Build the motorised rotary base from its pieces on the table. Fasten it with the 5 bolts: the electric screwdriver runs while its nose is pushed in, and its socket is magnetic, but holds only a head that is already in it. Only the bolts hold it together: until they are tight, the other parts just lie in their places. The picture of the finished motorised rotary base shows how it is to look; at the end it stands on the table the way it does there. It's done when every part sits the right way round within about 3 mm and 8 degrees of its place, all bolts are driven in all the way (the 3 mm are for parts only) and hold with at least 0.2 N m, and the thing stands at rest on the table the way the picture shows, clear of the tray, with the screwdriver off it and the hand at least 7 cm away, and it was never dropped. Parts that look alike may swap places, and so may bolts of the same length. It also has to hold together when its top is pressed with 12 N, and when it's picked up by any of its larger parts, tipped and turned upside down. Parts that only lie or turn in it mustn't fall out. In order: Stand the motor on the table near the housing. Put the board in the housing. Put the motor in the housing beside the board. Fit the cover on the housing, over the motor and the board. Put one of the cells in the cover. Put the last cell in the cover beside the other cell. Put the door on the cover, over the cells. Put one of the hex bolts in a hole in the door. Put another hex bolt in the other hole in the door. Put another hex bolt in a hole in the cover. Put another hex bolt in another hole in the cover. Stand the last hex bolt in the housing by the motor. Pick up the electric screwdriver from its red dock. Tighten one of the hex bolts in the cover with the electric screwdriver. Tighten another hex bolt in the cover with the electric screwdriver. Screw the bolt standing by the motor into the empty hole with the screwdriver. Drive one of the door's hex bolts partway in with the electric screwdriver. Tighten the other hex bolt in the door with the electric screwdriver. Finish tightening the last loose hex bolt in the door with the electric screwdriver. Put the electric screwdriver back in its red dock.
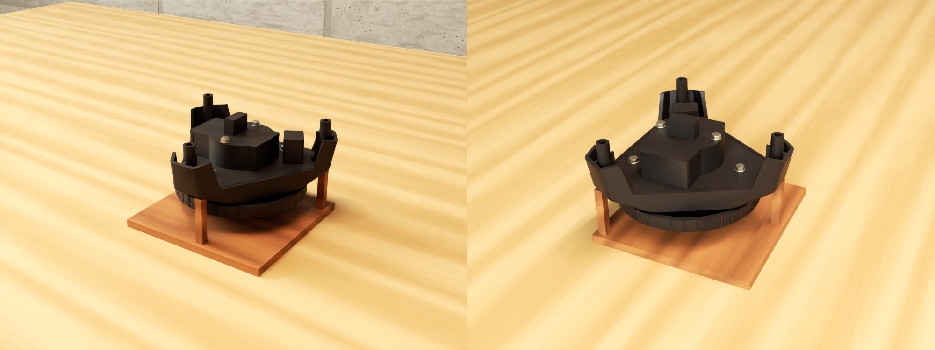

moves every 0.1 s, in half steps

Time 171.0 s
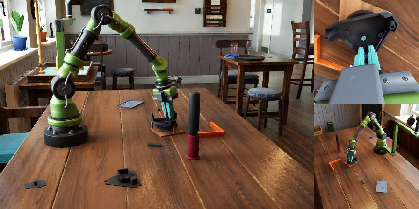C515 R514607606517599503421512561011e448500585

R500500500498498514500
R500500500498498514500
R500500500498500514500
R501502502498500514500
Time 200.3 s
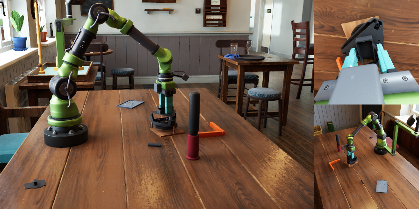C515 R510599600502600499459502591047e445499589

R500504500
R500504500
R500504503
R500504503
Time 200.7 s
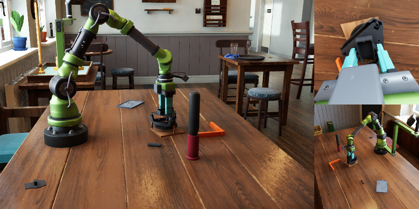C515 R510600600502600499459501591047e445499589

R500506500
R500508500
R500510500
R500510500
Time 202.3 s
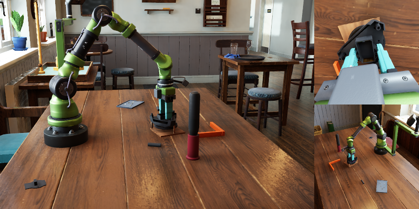C515 R510605600502600499459502591047e447501591

hold
hold
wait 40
R500500500498500501500
hold
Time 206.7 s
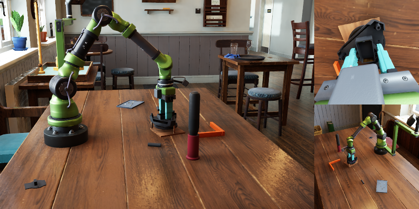C515 R510605600502600499459502591047e448501591

hold
R499502498
hold
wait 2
R502500499
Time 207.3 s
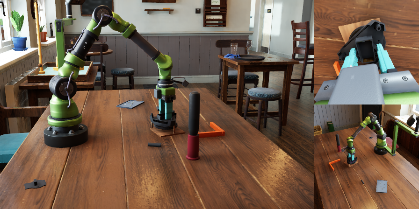C515 R510606600502600499459502591047e448501591

hold
R501500502
hold
hold
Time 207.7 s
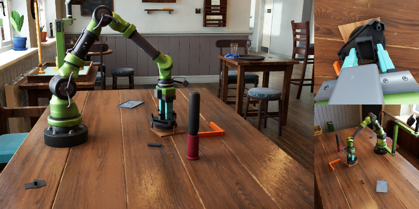C515 R510606600502600499459502591047e448501591

R498500501
hold
hold
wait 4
R500502500
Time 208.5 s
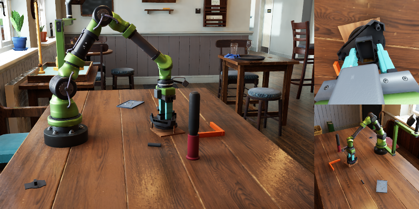C515 R510606600502600499459502591047e448501591

R500504500
R500508500
R499508498
R499506498
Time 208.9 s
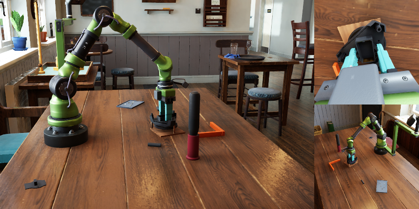C515 R510607600502600499459502591047e448502591

R502506499
hold
R500504500
hold
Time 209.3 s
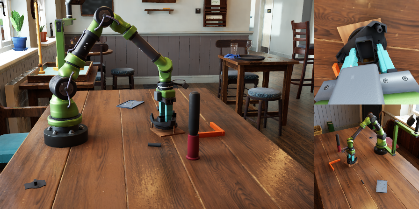C515 R510608600502600499459502591047e449502591

R500502500
R500502500
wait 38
R500502500500500500514
R500502500500500500509
hold
hold
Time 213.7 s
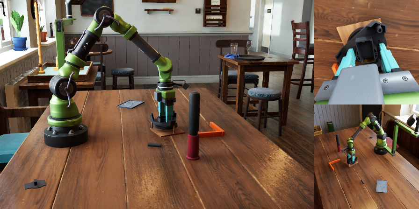C515 R510609600502600499459501591059e449502591

hold
hold
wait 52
R500494500
R499484498
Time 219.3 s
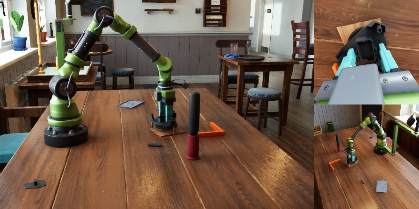C515 R510608600502600499459502591056e449502591

R500474500
R500466503
R499460508500496500500
R497456520498488501500
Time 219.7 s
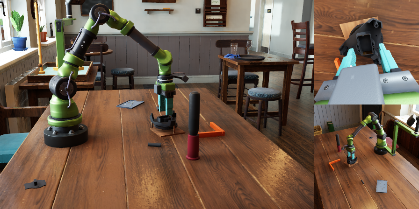C515 R510600601502600499457502590056e445500590

R497458532497470502496
R497464545496442505500
R495474552495422506492
R493484556495414506500
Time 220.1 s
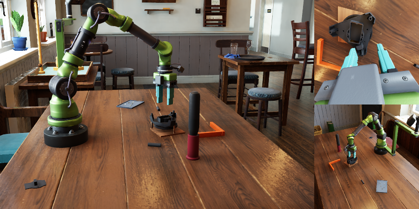C515 R509593612499600496420502560048e444499591

R493490556492412506496
R494496555491412505500
R494500555492412503497
R494500555493414500500
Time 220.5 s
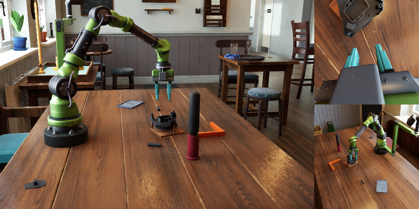C515 R507592624501599489400501497041e445501594

R495500556492414499496
R495500556490412497500
R494500555492412496496
R494498555494412495500
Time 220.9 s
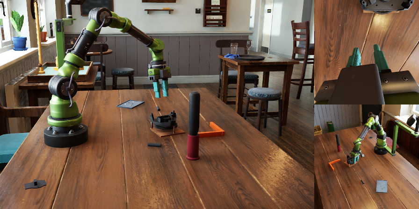C515 R506592636512598487424501435033e445502598

R494498555495412494496
R493500556495412494500
R494500555497414492497
R494500555498414491500
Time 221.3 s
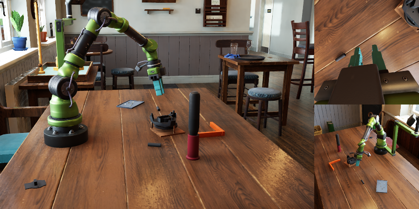C515 R504592648524597496481501402026e444502598

R494500555498412491500
R494500555500412490500
R493500553503412490500
R493500553504412492500
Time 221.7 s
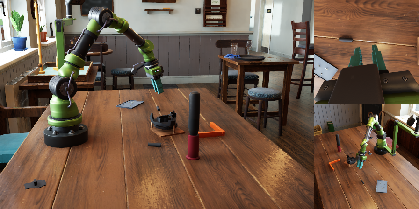C515 R503592659527595515547500411026e445502596

R494502555505412494500e539514478
R494504555505412494500
R496506554508412494500
R494514555509412495500
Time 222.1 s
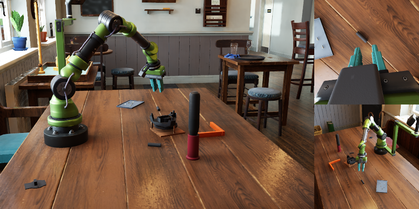C515 R502593672515593534591500460026e455506592

R494528555509416495500
R493546553509420498500
R494558545507436500500
R496564531504466499500
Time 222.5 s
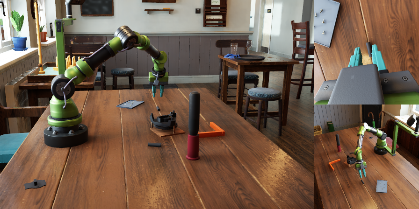C515 R501603683495591542599500511026e470522593

R496558521502488499500
R499540508
R500520503
R500508500500500500500
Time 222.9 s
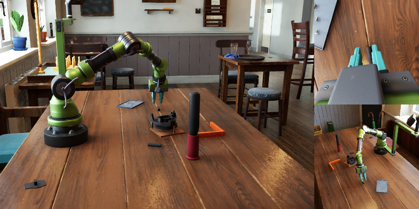C515 R501611685494590542599500513026e473527596

hold
hold
hold
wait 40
R501504502489498499500
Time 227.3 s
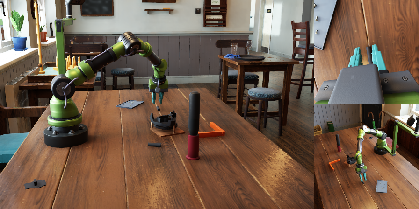C515 R501611684494591541599500514026e473528596

R501510504474498495500
R502518509458498494500
R503522510447500493500
R502522509456500491500
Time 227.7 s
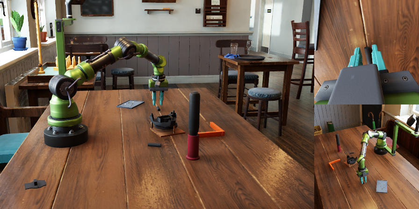C515 R501615686498600510599500515026e467534613

R499524506471498495500
R501522502486500498500
R498516501
R500510500
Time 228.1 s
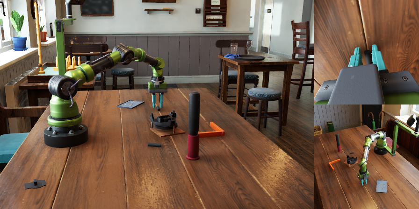C515 R501619687500600500599500515026e464541622

hold
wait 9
R500500500500500500492
hold
hold
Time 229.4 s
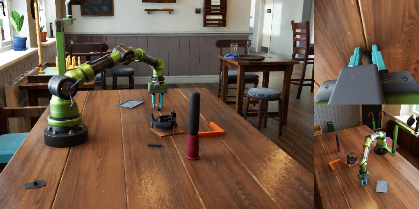C515 R502619687500600501599500515026e464541622

hold
R500500500500500500492
hold
R500500500500500500494
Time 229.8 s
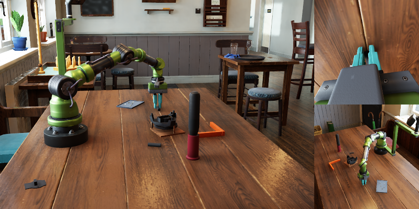C515 R502619687500600501599500515013e464541622

hold
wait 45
R500496500
R500486500
R500472500
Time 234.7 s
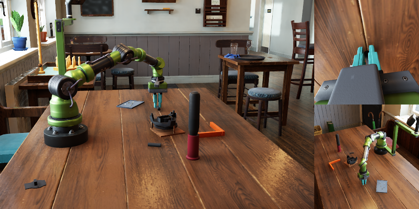C515 R501618687500600501599500515013e464541621

R502462499
R501452492
R503434480500502500500
R504426466500510500500
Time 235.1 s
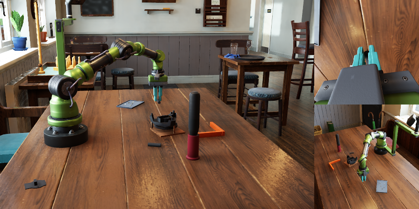C515 R502607685500600501599500514013e462534619

R507430450503522500500
R510444431506532501500e504430429
R512464417508538501500
R513482409508542501500
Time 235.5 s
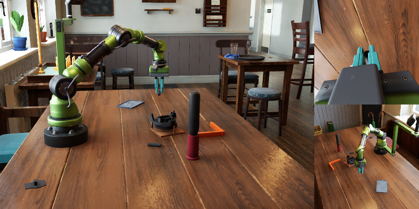C515 R504595670501600505600499492013e462519604

R515494405507546500500
R517498407509546498500
R515498405509546498500
R516498402508546497500
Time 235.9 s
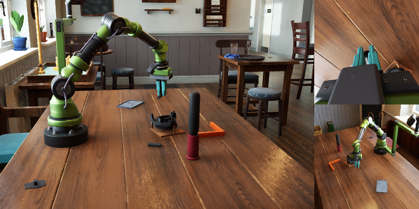C515 R507594649505599512591500458013e457507588

R516500402506546495500
R517502404508546494500
R516502402508546494500
R516504402505546494500
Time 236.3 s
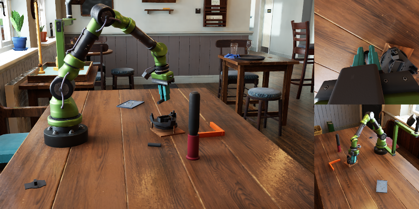C515 R511594628514598514570500429013e449499578

R516506402505546494500
R513510409505542494500
R512516423504534495500
R509518443500522497500
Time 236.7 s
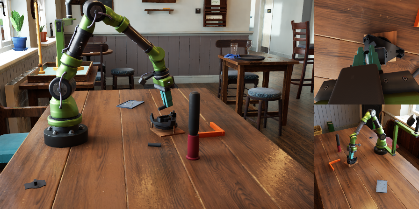C515 R514596608523597512545501411013e443496573

R504516466499510498500
R503510485
R502504496
R500502500
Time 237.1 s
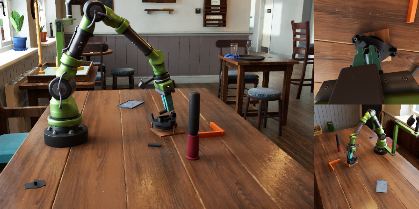C515 R514599603524596511541500409013e444496573

hold
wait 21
R500502500
R500510500
R499518498
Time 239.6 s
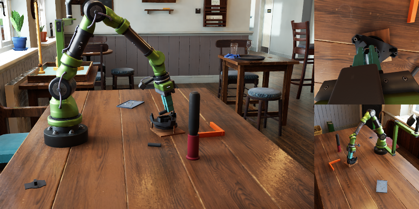C515 R514600603524596511541500409013e444496573

R502520499502500499500
R502518499
R499510498
R496504498
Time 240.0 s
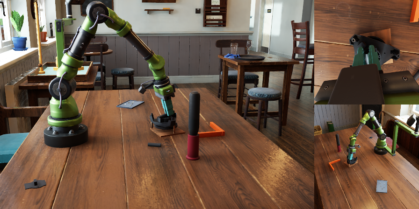C515 R514603603525596511541500409013e446497573

R496502498
hold
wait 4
R500500500500500500514
R500500500500500500507
